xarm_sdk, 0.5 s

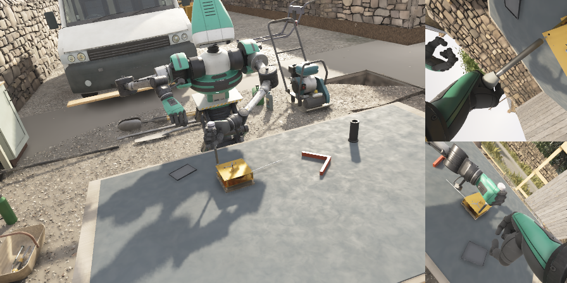R 500 -300 993, 0 1 -100, 94 34 0, 3, tips 18 34 107, 18 60 108, 6 43 74, -10 41 66, -21 39 60. L 685 -223 970, 87 -50 -3, 50 86 7, 0, tips 35 -65 102, 20 -38 68, 5 -37 68, -9 -32 64, -22 -31 60. Base. Camera 1747 -413 1563, -86 17 -47, 26 96 -14
right.set_servo_cartesian([499.8, -299.9, 993.0, 179.8, -0.3, 109.6])
right.set_gripper_position(24)
right.move_thumb(17.6, 34.0, 106.6)
right.move_index(18.2, 60.2, 107.7)
right.move_middle(6.5, 43.3, 74.3)
right.move_ring(-9.7, 40.5, 65.8)
right.move_little(-21.5, 39.0, 59.8)
left.set_servo_cartesian([685.4, -223.4, 970.3, 115.6, 85.4, 85.6])
left.set_gripper_position(0)
left.move_thumb(34.7, -65.5, 101.6)
left.move_index(20.1, -37.9, 68.3)
left.move_middle(5.3, -36.6, 68.1)
left.move_ring(-8.8, -32.1, 63.6)
left.move_little(-21.9, -31.1, 60.4)
base.move(0.0, 0.0, 0.0)

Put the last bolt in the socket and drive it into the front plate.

right.set_servo_cartesian([499.9, -300.2, 993.2, 179.7, -0.1, 109.6])
right.set_gripper_position(22)
right.move_thumb(17.6, 34.3, 106.6)
right.move_index(17.8, 60.5, 107.8)
right.move_middle(5.7, 43.4, 74.0)
right.move_ring(-9.8, 39.9, 65.1)
right.move_little(-21.5, 39.6, 59.2)
left.set_servo_cartesian([684.7, -223.6, 967.8, 118.5, 85.3, 88.5])
left.move_thumb(33.7, -70.1, 99.1)
left.move_index(20.3, -43.9, 57.2)
left.move_middle(5.2, -43.5, 57.1)
left.move_ring(-9.4, -42.0, 54.6)
left.move_little(-22.1, -41.1, 47.6)
